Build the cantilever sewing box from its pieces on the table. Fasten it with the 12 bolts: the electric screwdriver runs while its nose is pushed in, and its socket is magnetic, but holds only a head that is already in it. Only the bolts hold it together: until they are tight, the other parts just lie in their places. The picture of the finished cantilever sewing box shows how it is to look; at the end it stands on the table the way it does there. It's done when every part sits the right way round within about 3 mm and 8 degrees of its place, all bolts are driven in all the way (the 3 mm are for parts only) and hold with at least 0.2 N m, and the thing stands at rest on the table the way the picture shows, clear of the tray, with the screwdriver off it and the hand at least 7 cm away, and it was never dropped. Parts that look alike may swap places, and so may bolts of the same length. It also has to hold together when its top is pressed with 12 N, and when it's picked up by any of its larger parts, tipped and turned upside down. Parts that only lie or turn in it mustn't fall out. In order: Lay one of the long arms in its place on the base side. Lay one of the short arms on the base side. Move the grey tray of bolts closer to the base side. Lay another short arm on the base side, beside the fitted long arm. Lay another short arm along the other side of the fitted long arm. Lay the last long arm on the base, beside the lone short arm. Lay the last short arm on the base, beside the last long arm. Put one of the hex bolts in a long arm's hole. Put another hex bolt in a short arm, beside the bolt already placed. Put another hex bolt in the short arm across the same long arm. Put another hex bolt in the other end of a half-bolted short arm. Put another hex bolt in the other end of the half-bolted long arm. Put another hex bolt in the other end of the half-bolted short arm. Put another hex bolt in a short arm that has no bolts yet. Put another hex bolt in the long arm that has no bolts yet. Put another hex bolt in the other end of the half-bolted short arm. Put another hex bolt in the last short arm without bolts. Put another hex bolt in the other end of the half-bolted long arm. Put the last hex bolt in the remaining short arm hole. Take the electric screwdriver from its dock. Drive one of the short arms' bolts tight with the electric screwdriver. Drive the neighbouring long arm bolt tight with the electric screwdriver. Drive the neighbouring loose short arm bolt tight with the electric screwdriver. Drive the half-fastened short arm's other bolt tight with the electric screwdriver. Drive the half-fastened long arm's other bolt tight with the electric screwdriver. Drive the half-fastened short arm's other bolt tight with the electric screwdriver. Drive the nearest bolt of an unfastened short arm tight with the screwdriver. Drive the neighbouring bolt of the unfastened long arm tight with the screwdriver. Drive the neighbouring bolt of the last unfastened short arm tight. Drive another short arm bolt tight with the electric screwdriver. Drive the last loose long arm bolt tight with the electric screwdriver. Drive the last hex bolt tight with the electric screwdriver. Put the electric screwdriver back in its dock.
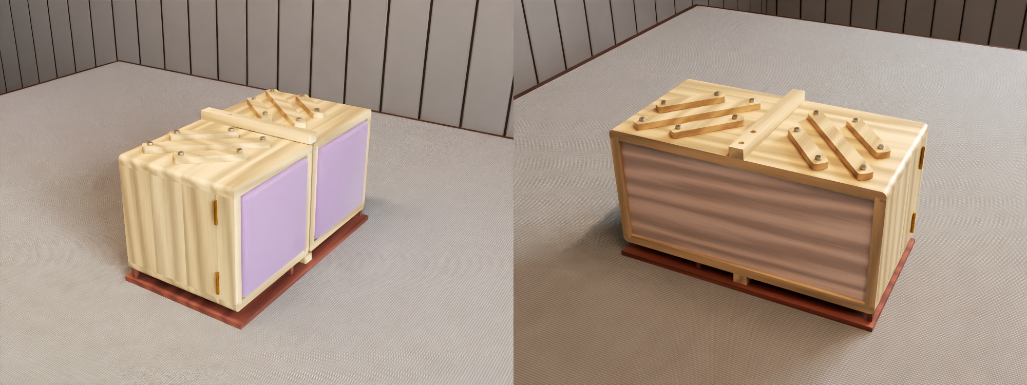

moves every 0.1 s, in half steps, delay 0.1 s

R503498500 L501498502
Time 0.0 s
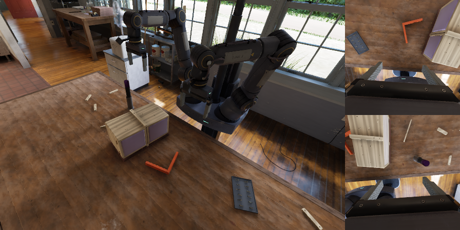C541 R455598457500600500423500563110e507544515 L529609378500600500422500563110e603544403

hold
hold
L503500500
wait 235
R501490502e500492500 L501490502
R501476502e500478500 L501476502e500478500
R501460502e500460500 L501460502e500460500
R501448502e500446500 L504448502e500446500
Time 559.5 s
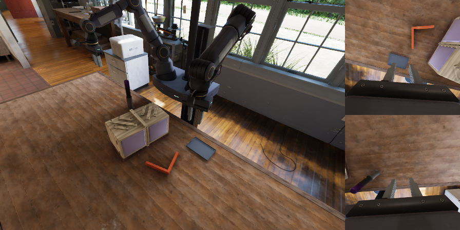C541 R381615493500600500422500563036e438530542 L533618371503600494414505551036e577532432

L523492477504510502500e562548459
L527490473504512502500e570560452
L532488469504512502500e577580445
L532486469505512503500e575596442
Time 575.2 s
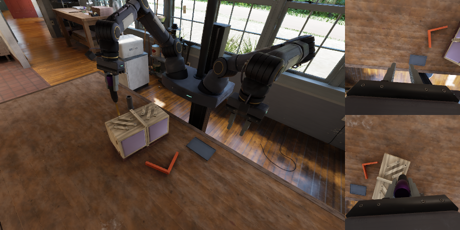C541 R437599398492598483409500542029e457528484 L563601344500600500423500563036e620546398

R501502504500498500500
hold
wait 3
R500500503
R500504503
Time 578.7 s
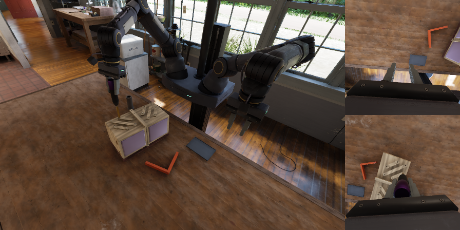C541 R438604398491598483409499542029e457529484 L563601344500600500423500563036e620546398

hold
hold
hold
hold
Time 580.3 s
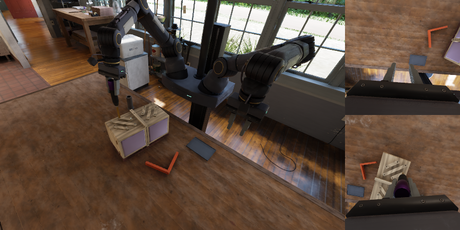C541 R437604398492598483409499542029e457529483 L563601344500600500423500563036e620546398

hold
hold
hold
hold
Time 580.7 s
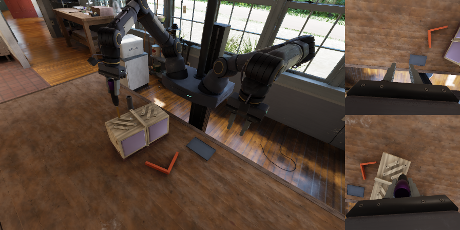C541 R437604398491598483409499542029e456529484 L563601344500600500423500563036e620546398

hold
hold
hold
hold
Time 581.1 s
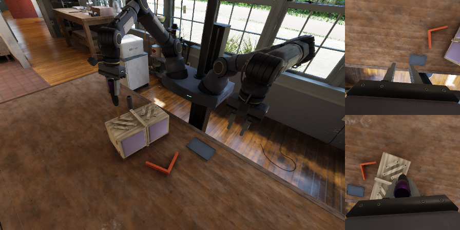C541 R437604398492598483409500542029e456529483 L563601344500600500423500563036e620546398

hold
Re547480477
hold
hold
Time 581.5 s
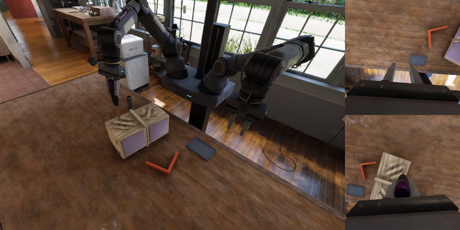C541 R437604398492598483409500542029e460527482 L563601344500600500423500563036e620546398

hold
hold
hold
hold
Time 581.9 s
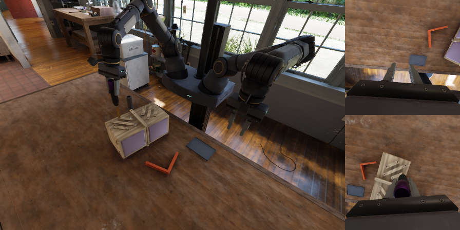C541 R437604398492598483409500542029e463526481 L563601344500600500423500563036e620546398

hold
hold
hold
hold
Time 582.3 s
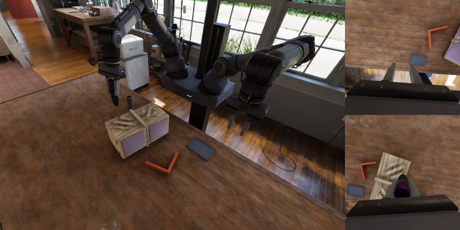C541 R437604398492598483409500542029e463526481 L563601344500600500423500563036e620546398

hold
hold
hold
hold
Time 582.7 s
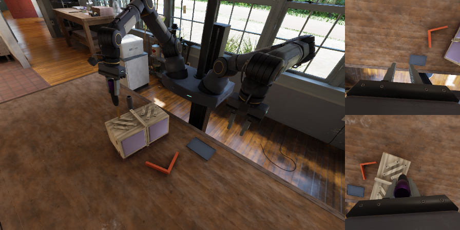C541 R437604398492598483409500542029e463526481 L563601344500600500423500563036e620546398

hold
hold
hold
hold
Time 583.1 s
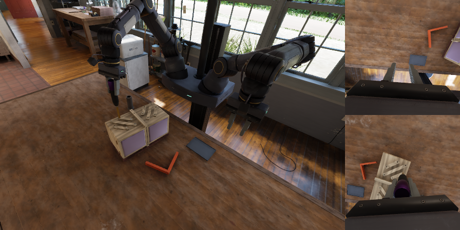C541 R437604398492598483409500542029e463526481 L563601344500600500423500563036e620546398

hold
hold
hold
hold
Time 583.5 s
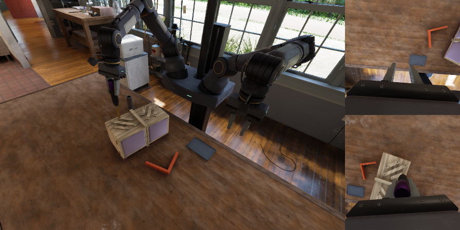C541 R437604398492598483409500542029e463526481 L563601344500600500423500563036e620546398

hold
hold
hold
hold
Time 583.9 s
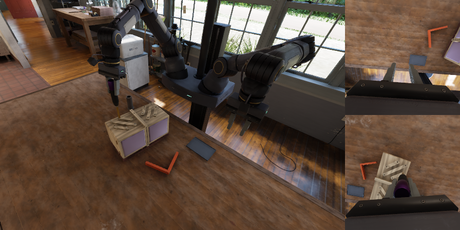C541 R437604398492598483409500542029e463526481 L563601344500600500423500563036e620546398

hold
hold
hold
hold
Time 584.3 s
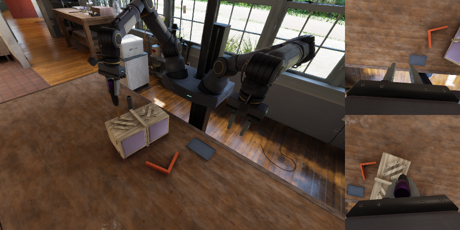C541 R437604398492598483409500542029e463526481 L563601344500600500423500563036e620546398

hold
hold
hold
R500496503
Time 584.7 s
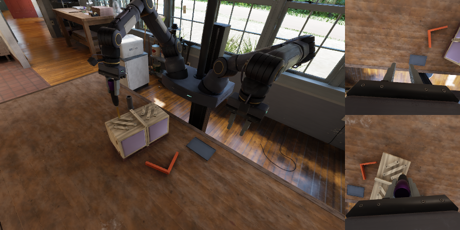C541 R437604398491598483409499542029e463526481 L563601344500600500423500563036e620546398

R500480503
R493472498
R484464488
R469476477
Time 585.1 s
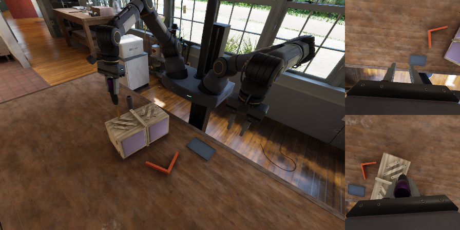C541 R437602397492598483409500542029e463526481 L563602344500600500423500563036e620546398

R458492468
R463504474
R478508484
R493506495
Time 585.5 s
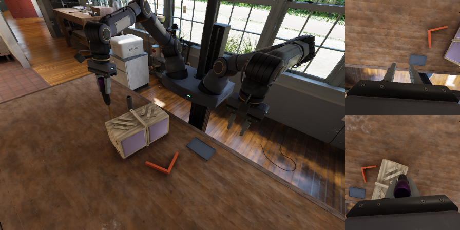C541 R429600391492598483409500542029e460533474 L563601344500600500423500563036e620545398

hold
hold
hold
hold
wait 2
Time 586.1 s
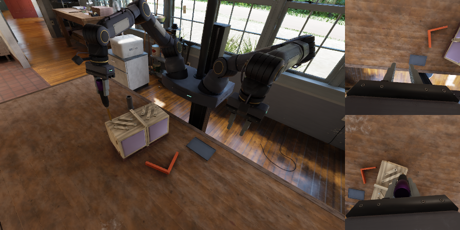C541 R429601390492598483409500542029e460533474 L563601344500600500423500563036e620545398

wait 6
R501500504
R500504506
R498508504
R498508504
R500512503
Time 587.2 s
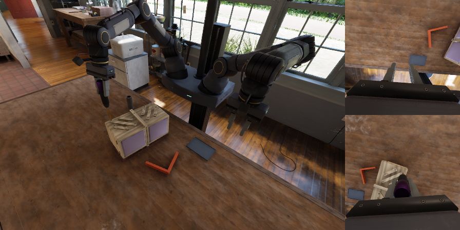C541 R429602390492598483409500542029e460533474 L563601344500600500423500563036e620545398

hold
hold
hold
R500508503
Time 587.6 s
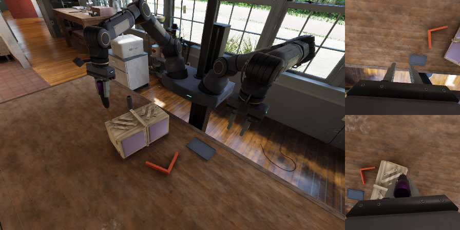C541 R429602390492598483409500542029e460533474 L563601344500600500423500563036e620546398

hold
R500508503
R500510503
hold
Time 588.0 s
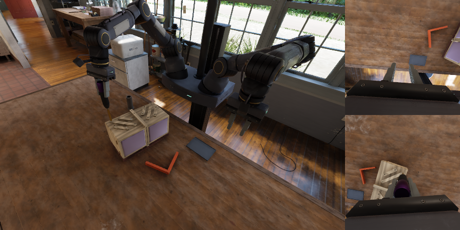C541 R429603390492598483409500542029e460533474 L563601344500600500423500563036e620546398

hold
hold
R500510503
hold
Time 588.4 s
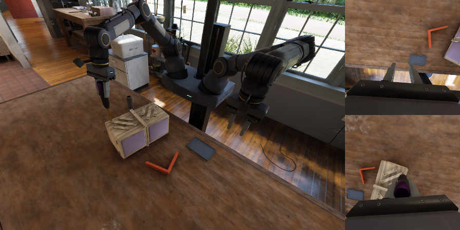C541 R429603390492598483409500542029e460533474 L563601344500600500423500563036e620546398

hold
R500510503
hold
hold
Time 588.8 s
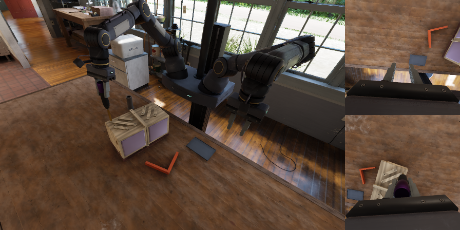C541 R429603390492598483409500542029e460533474 L563601344500600500423500563036e620546398

R500510503
hold
hold
R500510503
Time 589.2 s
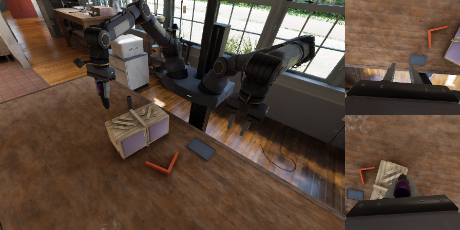C541 R429603390492598483409500542029e460534474 L563601344500600500423500563036e620546398

hold
R500512503
hold
R500510503
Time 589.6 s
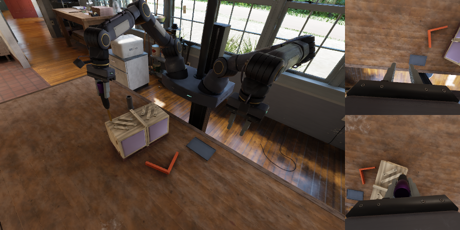C541 R429604390492598483409500542029e460534474 L563601344500600500423500563036e620546398

hold
hold
R500510503
hold
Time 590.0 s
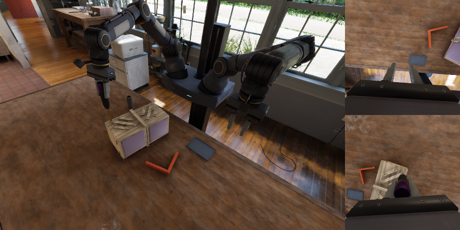C541 R429604390492598483409500542029e460534474 L563601344500600500423500563036e620546398

hold
R500510503
R500512503
hold
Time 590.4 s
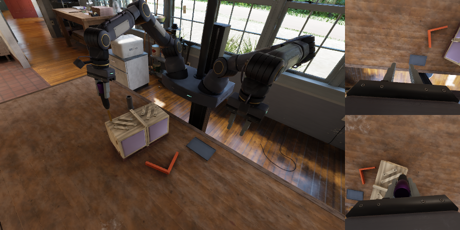C541 R429604390492598483409500542029e460534474 L563601344500600500423500563036e620546398

R500510503
hold
hold
R500510503
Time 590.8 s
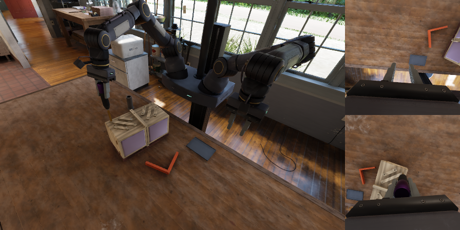C541 R429604390492598483409500542029e460534474 L563601344500600500423500563036e620546398

hold
hold
R500510503
R500512503
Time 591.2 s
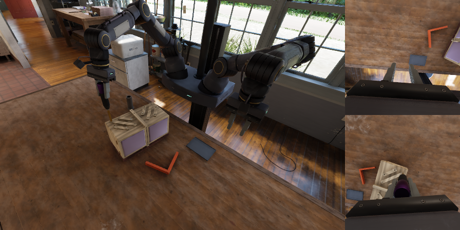C541 R429604390492598483409500542029e460534474 L563601344500600500423500563036e620546398

hold
R500510503
hold
hold
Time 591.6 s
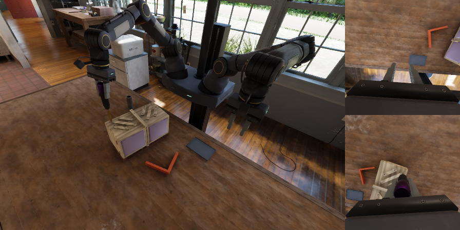C541 R429604390492598483409500542029e460534474 L563601344500600500423500563036e620546398

hold
hold
hold
hold
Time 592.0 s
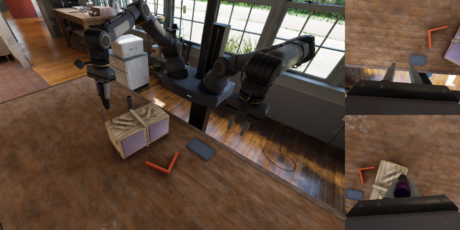C541 R429604390492598483409500541029e460534474 L563601344500600500423500563036e620546398

R500510503
hold
Re515498490
hold
R501496504
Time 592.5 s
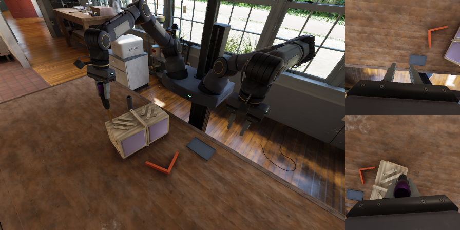C541 R429604390492598483409500542029e461533473 L563601344500600500423500563036e620546398

R501480504
R507472496
R517464483
R529476466
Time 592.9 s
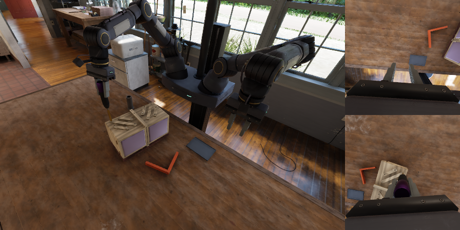C541 R430601389492598483409500542029e463533472 L563601344500600500423500563036e620545398

R534490457
R526504463
R515510481500502500500
R505508496
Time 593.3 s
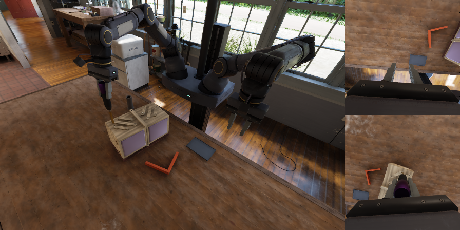C541 R435599382492598483409500542029e466536466 L563601344500600500423500563036e620545398

hold
hold
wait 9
R501498504
R501502504
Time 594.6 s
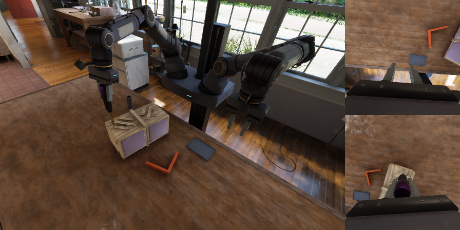C541 R436601381492598483409500542029e466537465 L563601344500600500423500563036e620545398

R501506504
R501510504
R501510504
R500512503
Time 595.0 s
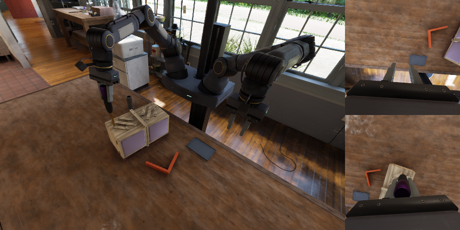C541 R436602381492598483409500542029e466537466 L563601344500600500423500563036e620545398

hold
hold
R501508504
R501510504
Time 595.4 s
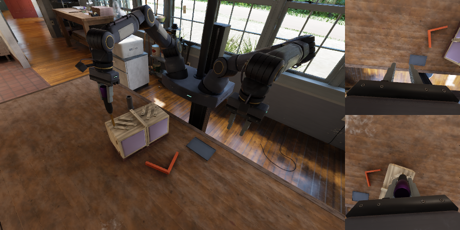C541 R436602381492598483409499542029e466537465 L563601344500600500423500563036e620546398

hold
hold
R500508503
hold
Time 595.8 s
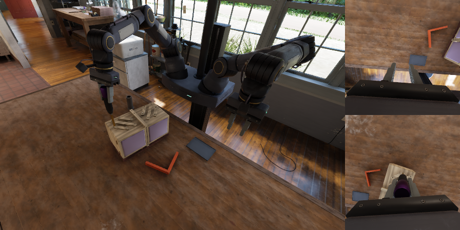C541 R436603381492598483409500542029e466537465 L563601344500600500423500563036e620546398

R500510503
hold
hold
hold
